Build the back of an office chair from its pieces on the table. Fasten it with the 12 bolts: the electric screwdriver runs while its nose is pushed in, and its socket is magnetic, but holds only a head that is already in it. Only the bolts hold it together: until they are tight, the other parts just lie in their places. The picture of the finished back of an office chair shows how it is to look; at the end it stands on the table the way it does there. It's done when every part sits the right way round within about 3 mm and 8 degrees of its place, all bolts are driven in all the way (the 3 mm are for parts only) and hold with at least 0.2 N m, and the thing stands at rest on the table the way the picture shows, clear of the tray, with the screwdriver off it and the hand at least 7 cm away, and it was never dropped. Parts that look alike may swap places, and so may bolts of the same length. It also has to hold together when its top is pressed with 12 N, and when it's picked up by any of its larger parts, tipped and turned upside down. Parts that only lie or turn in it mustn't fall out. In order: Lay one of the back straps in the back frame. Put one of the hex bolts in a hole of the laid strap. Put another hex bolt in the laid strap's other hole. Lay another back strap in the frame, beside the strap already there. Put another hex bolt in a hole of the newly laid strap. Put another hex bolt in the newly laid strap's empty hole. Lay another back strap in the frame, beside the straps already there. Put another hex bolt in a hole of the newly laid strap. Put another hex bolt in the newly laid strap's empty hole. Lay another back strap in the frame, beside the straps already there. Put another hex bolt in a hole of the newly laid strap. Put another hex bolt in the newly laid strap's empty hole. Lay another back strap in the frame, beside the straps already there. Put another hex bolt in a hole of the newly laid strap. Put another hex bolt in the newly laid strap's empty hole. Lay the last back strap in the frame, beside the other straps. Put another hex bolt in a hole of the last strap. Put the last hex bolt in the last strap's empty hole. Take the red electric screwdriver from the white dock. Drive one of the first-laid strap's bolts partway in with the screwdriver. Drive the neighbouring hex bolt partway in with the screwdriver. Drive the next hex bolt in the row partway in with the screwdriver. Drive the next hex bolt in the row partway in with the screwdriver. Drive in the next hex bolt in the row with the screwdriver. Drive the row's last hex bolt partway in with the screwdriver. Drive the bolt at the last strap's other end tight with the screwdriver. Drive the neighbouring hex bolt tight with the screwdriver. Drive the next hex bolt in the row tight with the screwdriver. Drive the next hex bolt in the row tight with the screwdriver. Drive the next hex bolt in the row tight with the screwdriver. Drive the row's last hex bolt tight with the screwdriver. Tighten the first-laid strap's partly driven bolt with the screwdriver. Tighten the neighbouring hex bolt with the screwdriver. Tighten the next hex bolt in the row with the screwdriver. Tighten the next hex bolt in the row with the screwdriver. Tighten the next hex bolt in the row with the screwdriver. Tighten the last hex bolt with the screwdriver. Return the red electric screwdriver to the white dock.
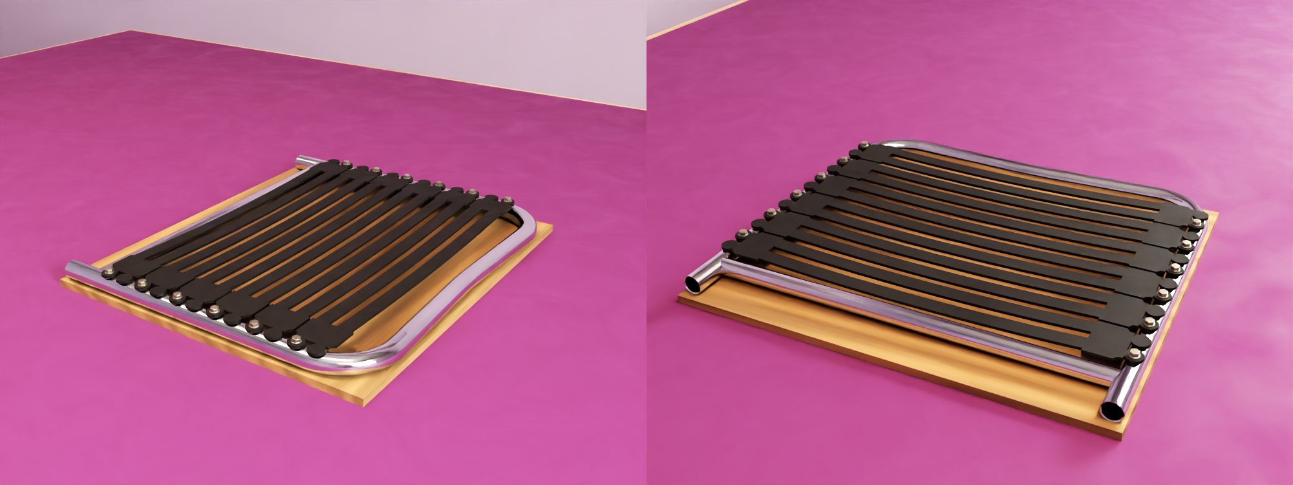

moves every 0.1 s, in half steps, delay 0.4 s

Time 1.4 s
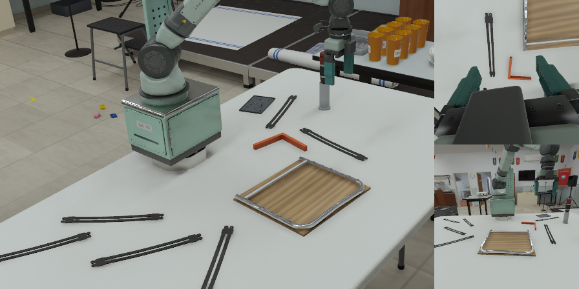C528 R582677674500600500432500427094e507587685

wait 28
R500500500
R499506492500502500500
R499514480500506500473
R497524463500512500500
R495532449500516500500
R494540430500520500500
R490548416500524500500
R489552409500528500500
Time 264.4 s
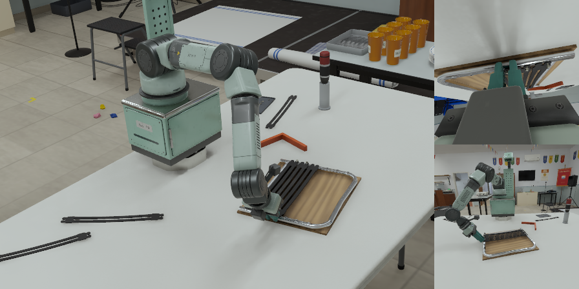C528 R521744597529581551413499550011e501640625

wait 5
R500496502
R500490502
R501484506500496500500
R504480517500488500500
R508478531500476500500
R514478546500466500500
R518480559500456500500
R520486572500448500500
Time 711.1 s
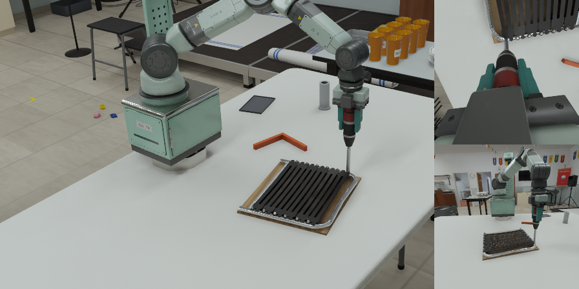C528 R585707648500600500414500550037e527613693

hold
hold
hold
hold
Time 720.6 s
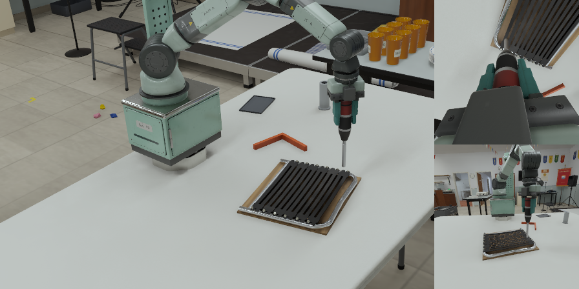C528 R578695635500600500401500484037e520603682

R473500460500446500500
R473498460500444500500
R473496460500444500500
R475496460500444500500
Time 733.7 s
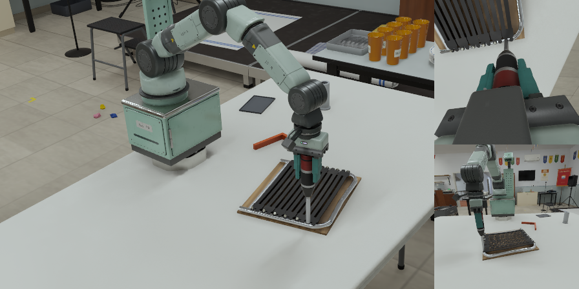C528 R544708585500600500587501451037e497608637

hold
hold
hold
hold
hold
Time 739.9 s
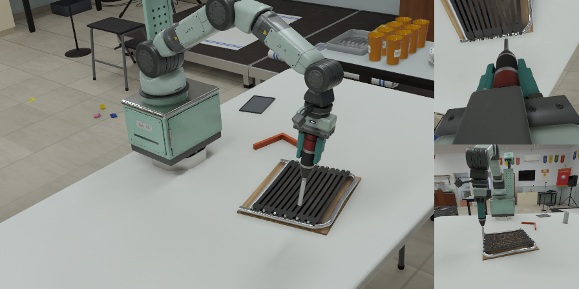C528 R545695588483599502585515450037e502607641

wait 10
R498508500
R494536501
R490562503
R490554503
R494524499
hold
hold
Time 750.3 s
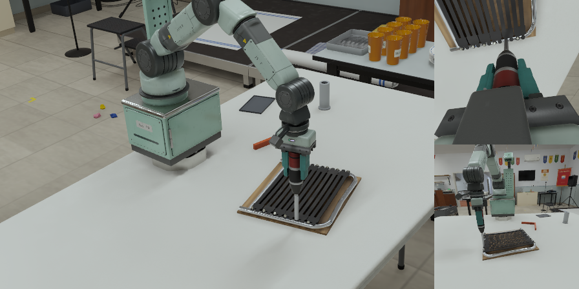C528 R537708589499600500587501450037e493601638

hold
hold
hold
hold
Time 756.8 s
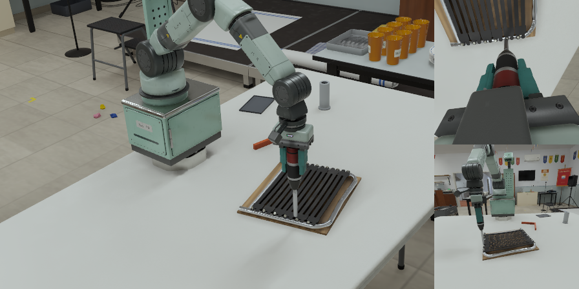C528 R535703590501600501589499455037e489598639

R464480501505504491500
R469482502505504493500
R480486501
R488490500502502498500
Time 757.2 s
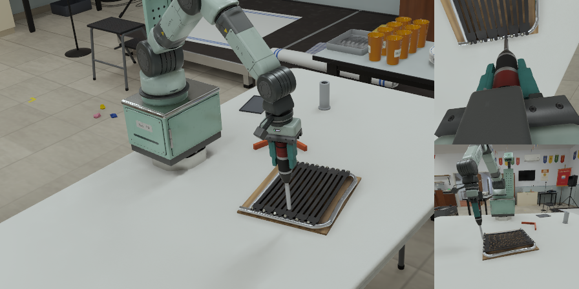C528 R527698590509600505587495452037e480592639

hold
hold
R500498500
hold
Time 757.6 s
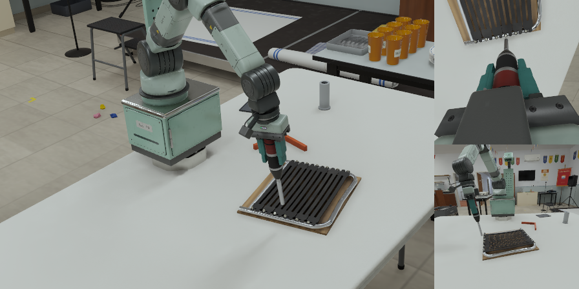C528 R523696590512599507586493450037e475590639

R498498500500500498500
hold
hold
hold
hold
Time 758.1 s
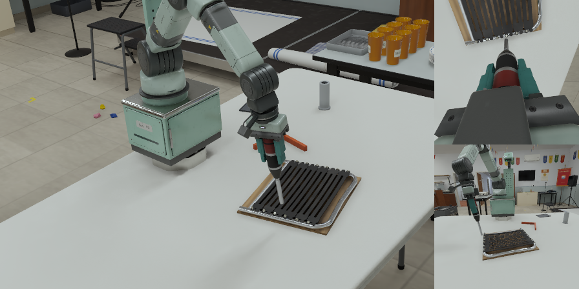C528 R522695590513599507586493450037e475590639

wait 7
R502502500
R504520501
R510550503
R510560503
R507542505
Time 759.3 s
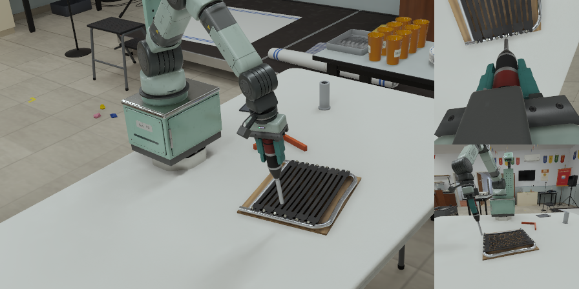C528 R522696590513599507586492449037e475590638

hold
hold
hold
hold
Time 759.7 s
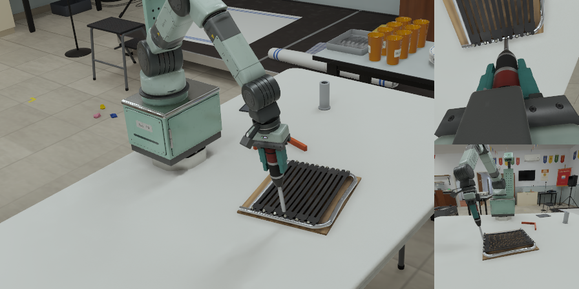C528 R524705591513599508586492450037e478595635

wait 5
R500500500
R500504500
R500510500
R500508500
R500508500
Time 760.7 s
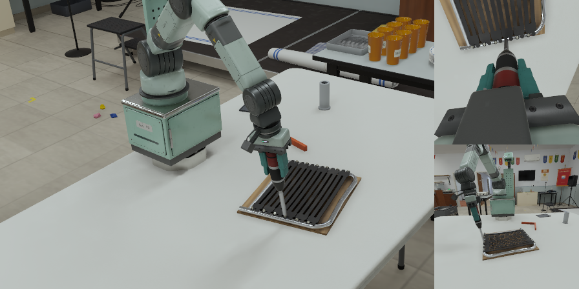C528 R524706591513599507586492449037e478595635

hold
hold
hold
hold
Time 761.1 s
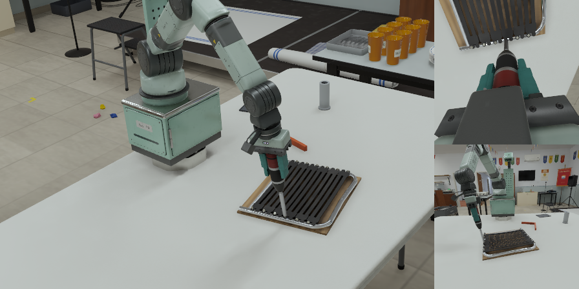C528 R524707591513599507586492449037e478595634

R502502502498500502500
R507502507497500508500
R517500510494500515500
R522498513491500519500
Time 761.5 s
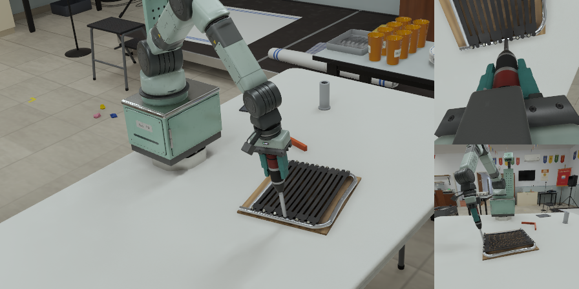C528 R524707591513599508586492450037e478595634

R522496513490500517500
R513496508493500509500
R506496503497500504500
hold
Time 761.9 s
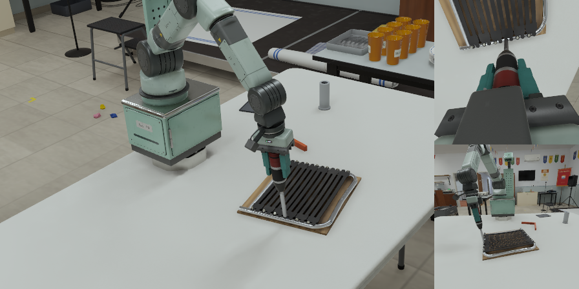C528 R527707592506600504586497450037e485595638

hold
hold
hold
hold
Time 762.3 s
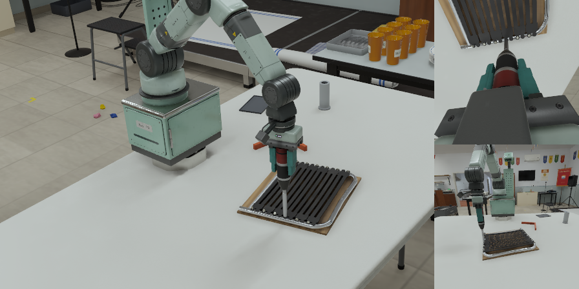C528 R529707594500600500586500450037e488595641

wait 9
R500500500
R500508500
R500514500
R500514500
hold
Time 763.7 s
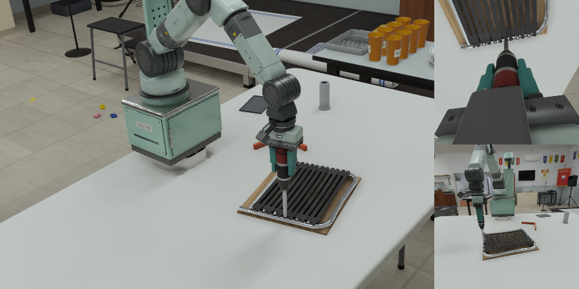C528 R529707594500600500587500450037e488595641

hold
hold
hold
hold
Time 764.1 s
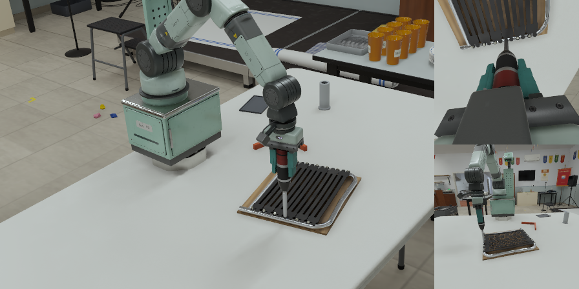C528 R529708593500600500587501450037e489596640

hold
hold
hold
hold
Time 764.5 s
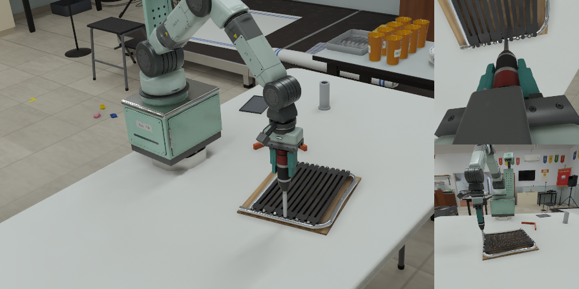C528 R529708594500600500587501450037e489596640

hold
hold
hold
hold
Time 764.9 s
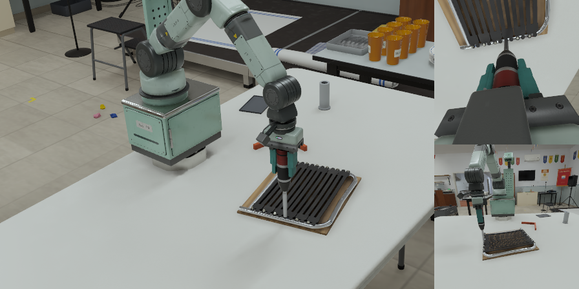C528 R529708594500600500587501450037e489596640

hold
hold
hold
hold
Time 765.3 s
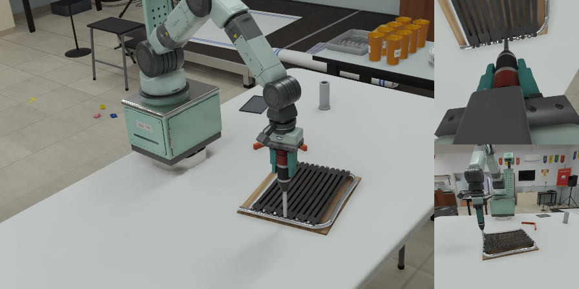C528 R529708594500600500587500450037e489596640

hold
hold
hold
hold
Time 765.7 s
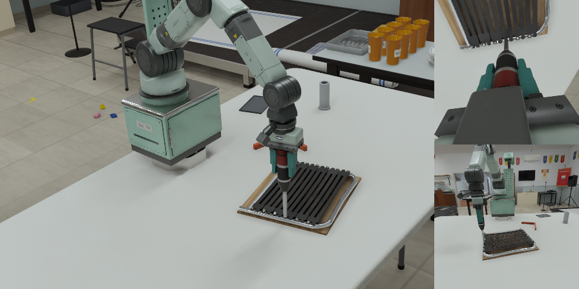C528 R529708594500600500587500450037e489596640

hold
hold
hold
R498506500
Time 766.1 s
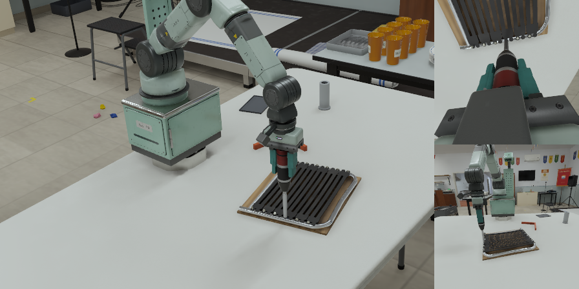C528 R529708594500600500587500450037e489596640

hold
hold
hold
hold
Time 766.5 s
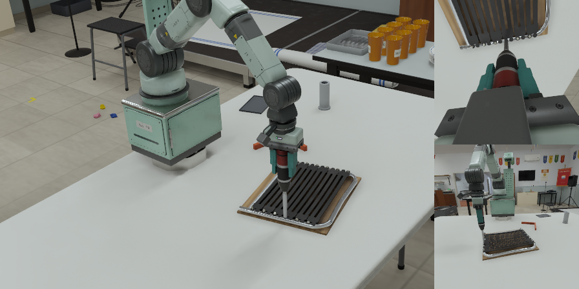C528 R529708594500600500587500450037e489596640

hold
hold
hold
hold
hold
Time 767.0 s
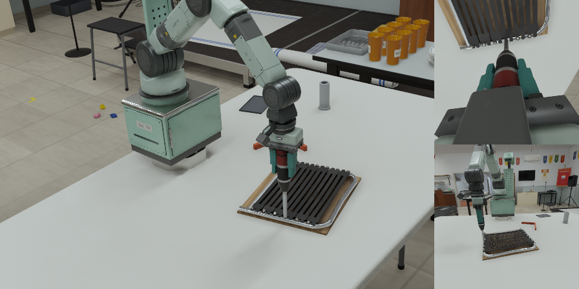C528 R529708594500600500587500450037e489596640

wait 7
R500504500
R500498500498494500500
R500490500498488500500
R500488500500488500500
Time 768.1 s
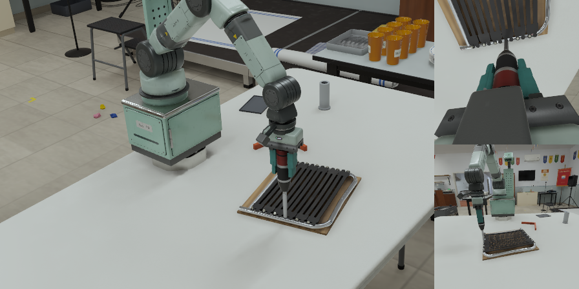C528 R529708594500600500587500450037e489596640

hold
hold
R500498502
hold
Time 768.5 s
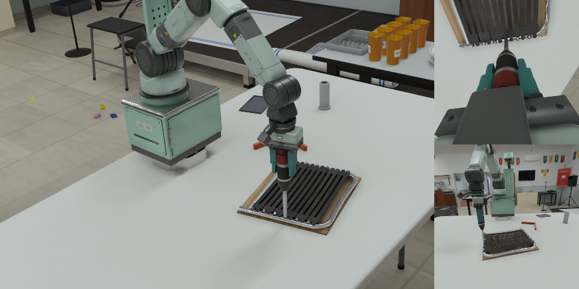C528 R529707594500600500589500455037e488596640

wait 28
R500496500
R500490498
R498482498502500502500
R496474497505504505500
R495466495509506509500
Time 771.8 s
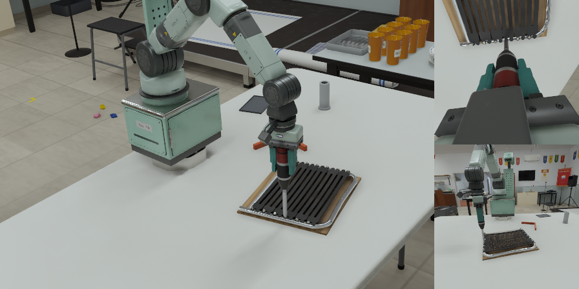C528 R529706594500600500590500456037e488595640

R493462493512508512500
R493464493512508512500
R495474493511506510500
R497482495507504507500
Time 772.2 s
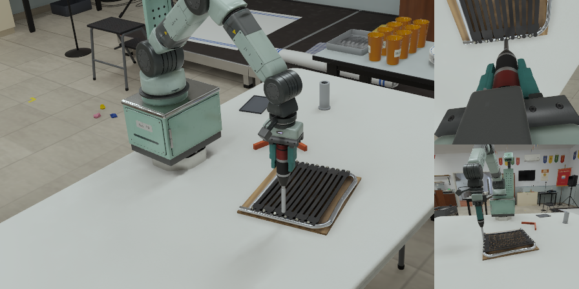C528 R529703593497600503589504454037e487595641

R498492498503502505500
hold
hold
R500498500
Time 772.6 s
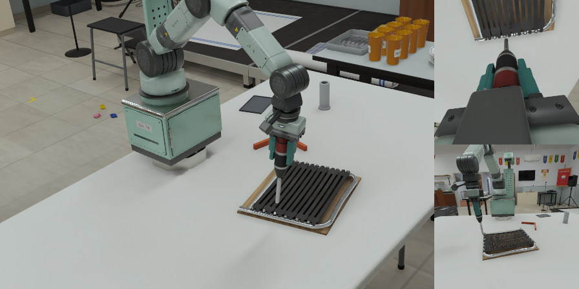C528 R528696592490599511586515451037e488597639

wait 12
R500504500
R497528504
R495556507
R495558509
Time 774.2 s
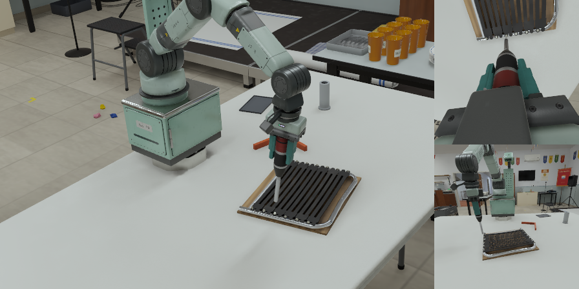C528 R527696592488599512585516451037e489597639

R497528504
R500506502
hold
hold
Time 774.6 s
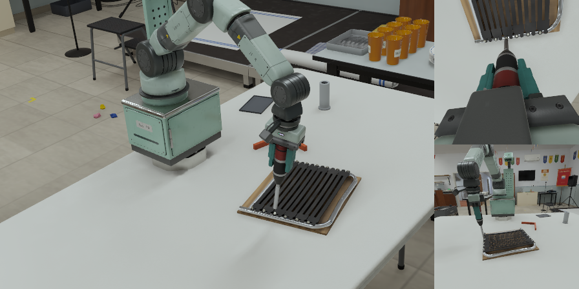C528 R527705593488599512585516451037e490601637

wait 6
R500502500
R500508500
R500510500
hold
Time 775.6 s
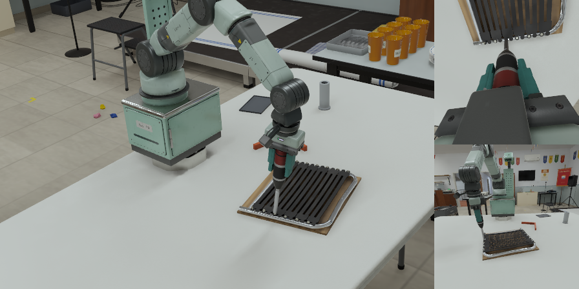C528 R527706593488599512585516451037e490601637

hold
hold
hold
hold
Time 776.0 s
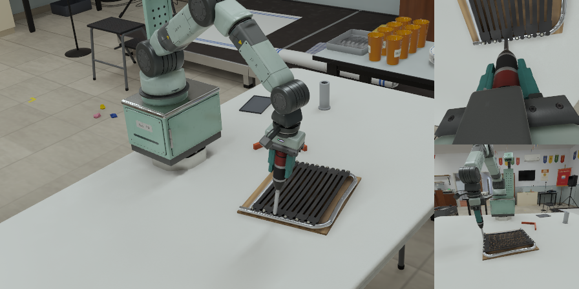C528 R527707593488599512585517451037e491602636

hold
R495502503497500495500
R490502511491500491500
R486498516486500488500
